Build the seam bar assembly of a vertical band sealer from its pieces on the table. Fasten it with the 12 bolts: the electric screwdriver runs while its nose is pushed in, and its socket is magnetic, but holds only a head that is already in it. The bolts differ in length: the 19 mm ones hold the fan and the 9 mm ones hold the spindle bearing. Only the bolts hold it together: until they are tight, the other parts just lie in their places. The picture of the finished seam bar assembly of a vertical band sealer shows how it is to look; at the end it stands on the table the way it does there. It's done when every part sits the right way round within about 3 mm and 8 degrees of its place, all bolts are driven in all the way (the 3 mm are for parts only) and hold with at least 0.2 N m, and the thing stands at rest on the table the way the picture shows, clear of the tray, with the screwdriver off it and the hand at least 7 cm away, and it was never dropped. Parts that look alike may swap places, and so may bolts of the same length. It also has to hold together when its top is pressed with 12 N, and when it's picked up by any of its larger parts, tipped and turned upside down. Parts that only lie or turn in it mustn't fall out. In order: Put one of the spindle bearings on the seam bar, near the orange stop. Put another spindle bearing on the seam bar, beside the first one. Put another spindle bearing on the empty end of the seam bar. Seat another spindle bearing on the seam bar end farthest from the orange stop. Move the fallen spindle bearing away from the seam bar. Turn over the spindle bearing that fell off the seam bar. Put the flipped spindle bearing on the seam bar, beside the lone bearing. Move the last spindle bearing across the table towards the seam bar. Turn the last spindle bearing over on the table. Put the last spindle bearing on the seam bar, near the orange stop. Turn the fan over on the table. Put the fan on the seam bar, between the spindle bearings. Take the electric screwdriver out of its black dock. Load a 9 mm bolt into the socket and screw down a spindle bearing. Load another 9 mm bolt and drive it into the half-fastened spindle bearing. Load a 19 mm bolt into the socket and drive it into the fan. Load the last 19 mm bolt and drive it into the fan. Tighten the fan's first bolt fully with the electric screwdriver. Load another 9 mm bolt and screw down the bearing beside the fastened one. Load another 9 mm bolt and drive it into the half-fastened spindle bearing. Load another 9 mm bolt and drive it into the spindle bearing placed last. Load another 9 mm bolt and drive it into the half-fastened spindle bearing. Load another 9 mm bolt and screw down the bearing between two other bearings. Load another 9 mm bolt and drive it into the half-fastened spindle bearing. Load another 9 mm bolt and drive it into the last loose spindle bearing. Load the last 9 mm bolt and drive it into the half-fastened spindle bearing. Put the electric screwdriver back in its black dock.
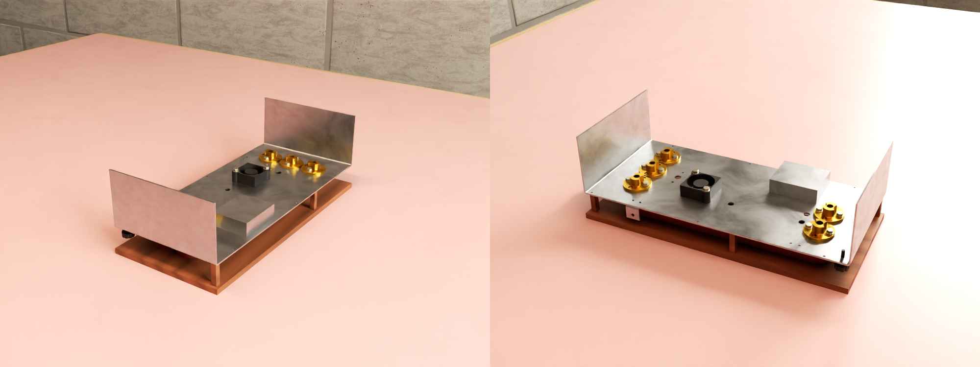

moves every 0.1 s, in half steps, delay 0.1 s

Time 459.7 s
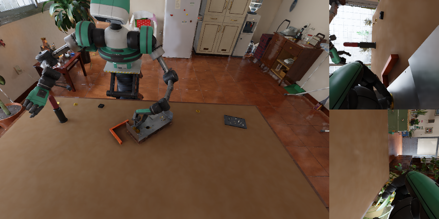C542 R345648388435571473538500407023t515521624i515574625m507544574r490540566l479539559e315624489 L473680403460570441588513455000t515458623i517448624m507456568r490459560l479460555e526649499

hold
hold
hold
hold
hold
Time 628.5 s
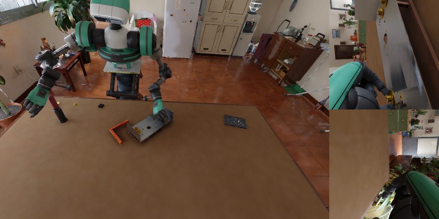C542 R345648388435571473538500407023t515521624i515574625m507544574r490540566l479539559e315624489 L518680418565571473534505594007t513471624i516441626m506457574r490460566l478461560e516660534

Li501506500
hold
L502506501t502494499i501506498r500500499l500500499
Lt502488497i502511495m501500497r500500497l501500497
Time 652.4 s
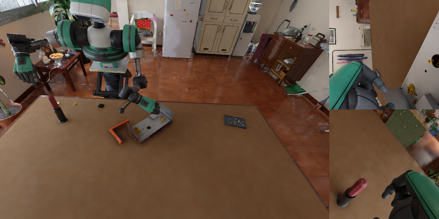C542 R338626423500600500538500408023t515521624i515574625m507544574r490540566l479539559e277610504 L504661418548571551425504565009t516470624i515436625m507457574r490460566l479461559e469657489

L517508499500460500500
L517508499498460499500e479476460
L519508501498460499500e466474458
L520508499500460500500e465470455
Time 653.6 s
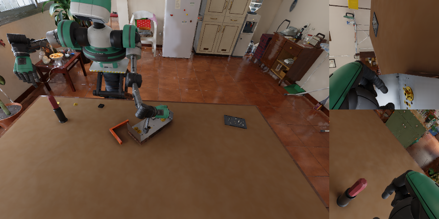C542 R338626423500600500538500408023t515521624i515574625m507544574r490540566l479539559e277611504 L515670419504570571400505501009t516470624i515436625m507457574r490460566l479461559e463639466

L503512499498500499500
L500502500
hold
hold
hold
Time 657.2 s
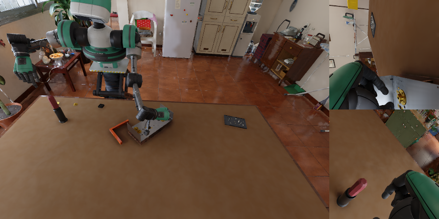C542 R338626423500600500538500408023t515521624i515574625m507544574r490540566l479539559e277611504 L515675419504571571400505501004t515467623i516441624m507457573r490460565l479461559e463640466

L498516503498498499500t499505502i499494502m500500502r500500502l500500502
L498514503t499508503r500500502l500500502
L499512502r500500502
L499510502l500500501
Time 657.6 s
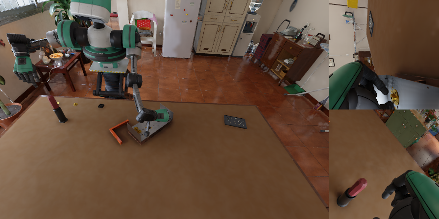C542 R338626423500600500538500408023t515521624i515574625m507544574r490540566l479539559e277611504 L515678419504571570400506500005t515467624i516439625m507457574r490460565l479461559e463640467

L500508500
L500506500
L500504500
hold
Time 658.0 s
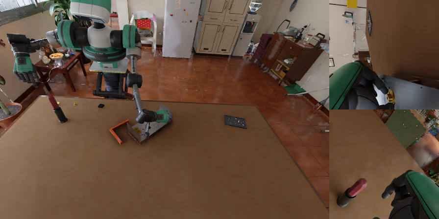C542 R338626423500600500538500408023t515521624i515574625m507544574r490540566l479539559e277611504 L515680420504571570400506500008t515470625i515437625m507457574r490460566l479461560e463640467

hold
hold
hold
hold
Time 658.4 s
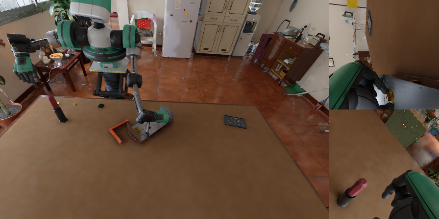C542 R338626423500600500538500408023t515521624i515574625m507544574r490540566l478539559e277611504 L515680420504571570400505500008t514470625i515437625m507457574r490460566l479461560e463640467

hold
hold
hold
hold
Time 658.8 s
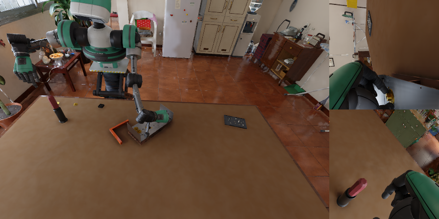C542 R338626423500600500538500408023t515521624i515574625m507544574r490540566l479539559e277611504 L515680420504571570400505500008t514470625i515437625m507457574r490460566l479461560e463640467

L500500500
hold
Lt501500500
hold
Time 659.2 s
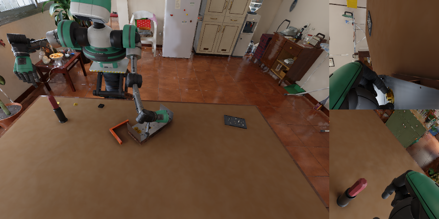C542 R338626423500600500538500408023t515521624i515574625m507544574r490540566l479539559e277611504 L515680420504571570400505500008t514470625i515437625m507457574r490460566l479461560e463640467

hold
hold
hold
hold
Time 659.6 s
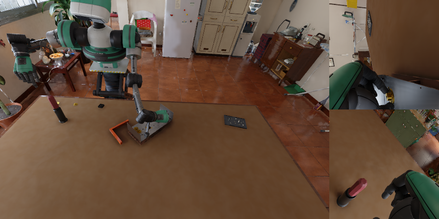C542 R338626423500600500538500408023t515521624i515574625m507544574r490540566l479539559e277611504 L515680420504571570400505500008t515469624i515437625m507456574r490460566l479461560e463640467

hold
hold
hold
hold
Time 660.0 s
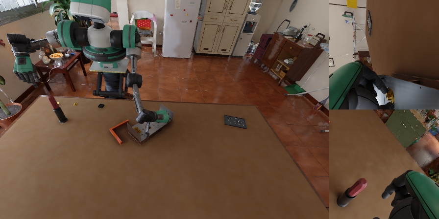C542 R338626423500600500538500408023t515521624i515574625m507544574r490540566l479539559e277611504 L515680420504571570400505500008t514469624i515437625m507456574r490460566l479461560e463640467

hold
hold
hold
hold
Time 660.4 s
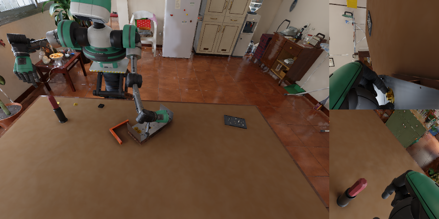C542 R338626423500600500538500408023t515521624i515574625m507544574r490540566l479539559e277611504 L515680420504571570400505500008t515469624i515437625m507456574r490460566l479461560e463640467

hold
L503500499
L504500501
hold
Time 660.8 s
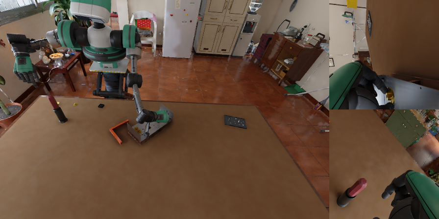C542 R338626423500600500538500408023t515521624i515574625m507544574r490540566l478539559e277611504 L515680419504571570400505500008t514469624i515437625m507456574r490460566l479461560e463640467

hold
Lt501499500i500501500
Lt501495500i501505500
Li500505500
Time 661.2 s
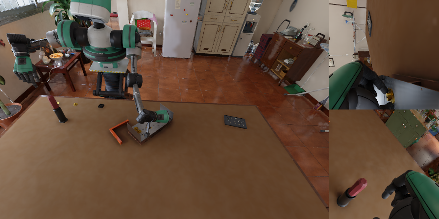C542 R338626423500600500538500408023t515521624i515574625m507544574r490540566l479539559e277611504 L515680420504571570400505500007t515469624i516437626m507456574r490460566l479461560e464640467

Lt500495500i500505500
Lt500495500i500506500
L500502500t500495500i500503500
L500504500t500495500i500500499
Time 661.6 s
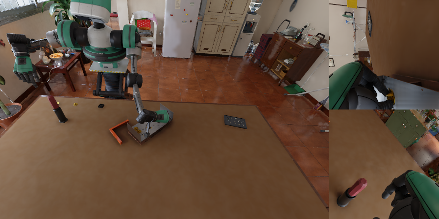C542 R338626423500600500538500408023t515521624i515574625m507544574r490540566l478539559e277611504 L515680419504571570400506500000t515463625i516443626m507456574r490460566l479461560e464640467

L500506500t501496498i501506498
Lt501492497i502511497m500500497r500500498l500500498
L500506500r500500497
Lm500500497l501500497
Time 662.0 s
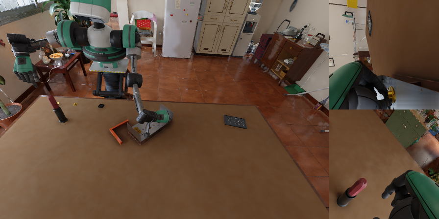C542 R338626423500600500538500408023t515521624i515574625m507544574r490540566l478539559e277611504 L515680419504571570400506500000t514458623i517449624m507456573r491460565l479461559e464640467

Lm500500497r500500497
Lm500500497r500500497l501499497
Lm500500497
L500500500m500500497r499500497l500500498
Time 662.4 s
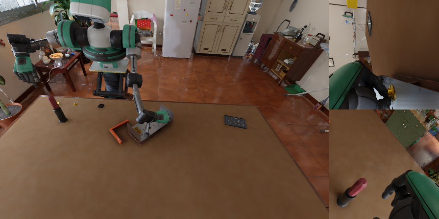C542 R338626423500600500538500408023t515521624i515574625m507544574r490540566l478539559e277611504 L515680419504571570400506500000t513459623i517450624m507456569r491460561l479460555e464640467

Lm500500497r499499498l500500498
Lm500500497r500499498
Lm500499498r500499499l500499499
Lr500499499l500499499
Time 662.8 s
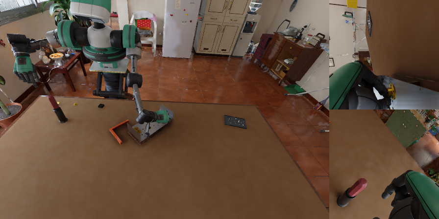C542 R338626423500600500538500408023t515521624i515574625m507544574r490540566l479539559e277611504 L515680419504571570400506500000t513458623i517450624m507456565r490459558l479460553e464640466

Lr500499499
hold
hold
L502502501
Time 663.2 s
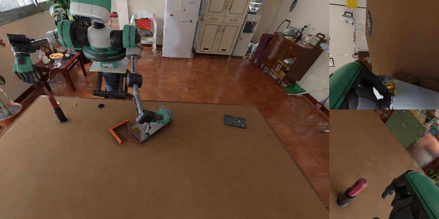C542 R338626423500600500538500408023t515521624i515574625m507544574r490540566l479539559e277611504 L515680419504571570400505500000t514458623i517450624m507455565r490458557l479459552e464640466

L505506503
hold
L503506502
hold
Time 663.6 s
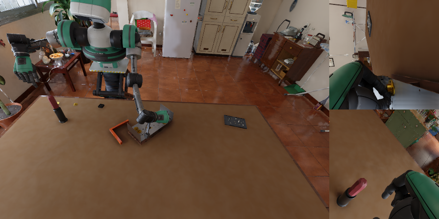C542 R338626423500600500538500408023t515521624i515574625m507544574r490540566l479539559e277611504 L516680419504571570400506500000t513458623i517451624m507455565r490458557l479459552e464640466

hold
L501498498
hold
L502506501
hold
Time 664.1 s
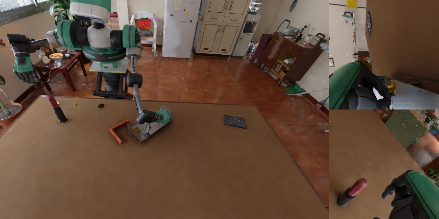C542 R338626423500600500538500408023t515521624i515574625m507544574r490540566l479539559e277611504 L516680419504571570400506500000t513458623i517451624m507455565r490458557l479459552e464640466

hold
hold
L500498500
L501504503t503496499
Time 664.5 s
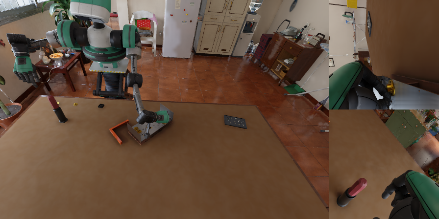C542 R338626423500600500538500408023t515521624i515574625m507544574r490540566l479539559e277611504 L516680419504571570400506500000t513458623i517451624m507455565r490458557l479459552e464640466

L502502501t503495499i500503499m500501502r500500502l500500501
L502498501m500501503r500501503l500501502
L502496501t503498499i500501499m500501503l500501503
Lt502504500i499494500m500500504r500501504l500501504
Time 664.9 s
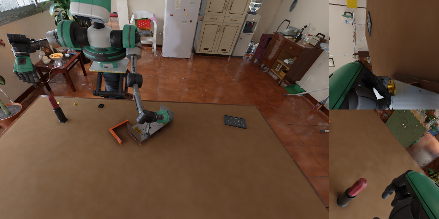C542 R338626423500600500538500408023t515521624i515574625m507544574r490540566l479539559e277611504 L516680419504571570400506500000t513458623i517451624m507456566r490458559l479460553e464640466

Lt501511501i498487501m499500506r500501505l500501505
L500498500t501511501i498486502m499500506r500501505
Lt501509501
Lt501505500m500500501
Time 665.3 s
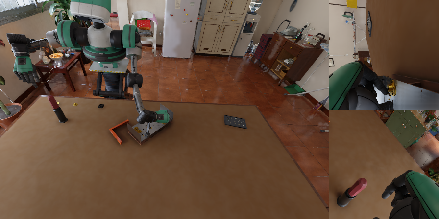C542 R338626423500600500538500408023t515521624i515574625m507544574r490540566l479539559e277611504 L516680419504571570400506500004t514466624i515439625m506456573r490460565l479461559e464640467

Lt501503500i500499500
hold
L500496500
L500492500
L500488500
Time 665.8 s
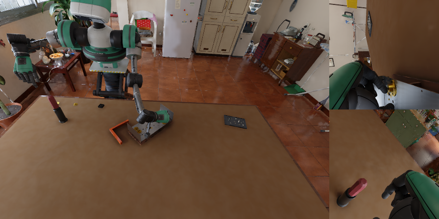C542 R338626423500600500538500408023t515521624i515574625m507544574r490540566l479539559e277611504 L516680419504571570400505500011t515471624i515436626m506456574r490460566l479461559e464640467

L501484503t500499501
L501478503t500499500
L500472500
L501476498
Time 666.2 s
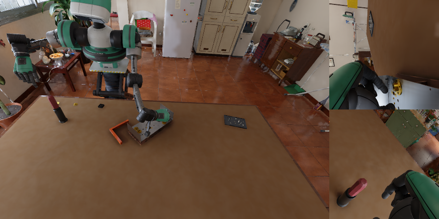C542 R338626423500600500538500408023t515521624i515574625m507544574r490540566l479539559e277611504 L516677420504571570400505500010t515471625i515436626m506456574r490460566l479461559e464640467

hold
hold
hold
hold
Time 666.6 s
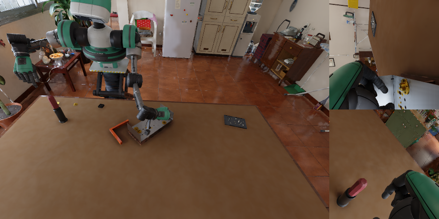C542 R338626423500600500538500408023t515521624i515574625m507544574r490540566l479539559e277611504 L516674419504571570400506500010t515471624i515436626m506456574r490460566l479461559e464640467

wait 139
L500496500
L500484500500502500500
L498474499500506500500
L499478497500516500500
L498488496500528500500
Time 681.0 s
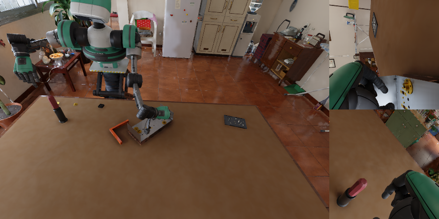C542 R338626423500600500538500408023t515521624i515574625m507544574r490540566l479539559e277611504 L516671419505571570400506502010t515471624i515436626m506456574r490460566l479461559e463640467

L496496495500536500500
L494498494500538500500
L496498495500538500500
L498498496501538498500
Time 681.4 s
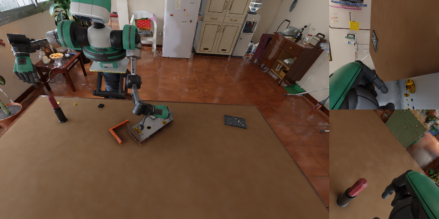C542 R338626423500600500538500408023t515521624i515574625m507544574r490540566l479539559e277611504 L516670418520571567403505524010t515471624i515436626m506456574r490460566l479461559e461647473

L499498494501538498500
L499498494500536500500
L499498494500536500500
L498500496500536500500e510528543
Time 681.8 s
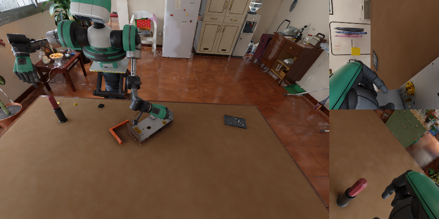C542 R338626423500600500538500408023t515521624i515574625m507544574r490540566l479539559e277611504 L516669416537571560412506548010t515471624i515436626m506456574r490460566l479461559e459654480

L498502496500538500500e525526545
L501502496500538500500e538524547
L501502496500536500500e543520548
L499506497500532500500e545516544
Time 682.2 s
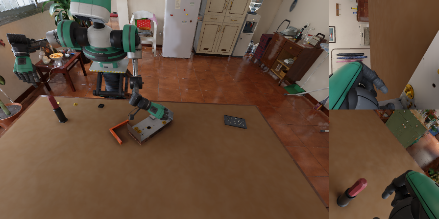C542 R338626423500600500538500408023t515521624i515574625m507544574r490540566l479539559e277611504 L516669415550571550426506567010t515471624i515436626m506456574r490460566l479461559e463659489

L499516497499522502500e541508532
L499524497e534502518
R500500500 L501518498
hold
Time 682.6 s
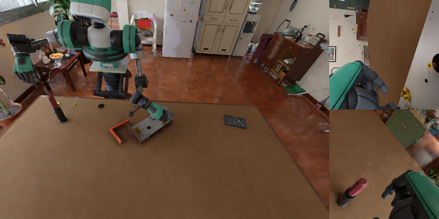C542 R338626423500600500538500408023t515521624i515574625m507544574r490540566l479539559e277611504 L517672414558571539440506580010t515471624i515436626m506456574r490460566l479461559e471661496

hold
hold
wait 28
L500502500t500501500
L500508500
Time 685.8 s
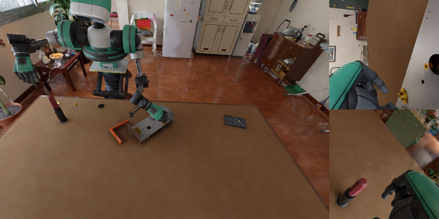C542 R338627423500600500538500408023t515521624i515574625m507544574r490540566l479539559e277611504 L517673414558572539440506580010t515471624i515436626m506456574r490460566l479461559e472661496

L500514500501498498500
L500516500
L500516500
L499516502
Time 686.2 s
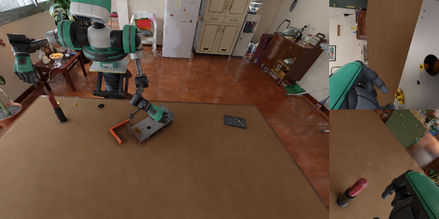C542 R338627423500600500538500408023t515521624i515574625m507544574r490540566l479539559e277611504 L517675414558571540439506579011t515471624i515436626m506456574r490460566l479461559e472661496

L499512502
L500510500
L501508498
L500506500
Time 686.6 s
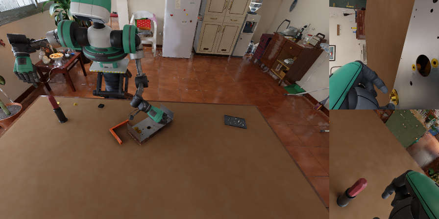C542 R338627423500600500538500408023t515521624i515574625m507544574r490540566l479539559e277611504 L517678414558571540439506579011t515471624i515436626m506456574r490460566l479461559e471661497

L500506500
hold
L500504500
hold
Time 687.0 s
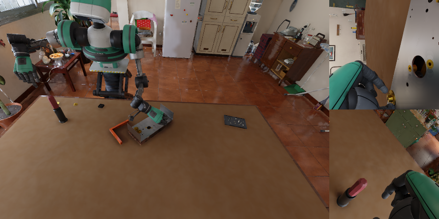C542 R338627423500600500538500408023t515521624i515574625m507544574r490540566l479539559e277611504 L517679414558571540439506579011t515471624i515436626m506456574r490460566l479461559e471661497

hold
hold
hold
hold
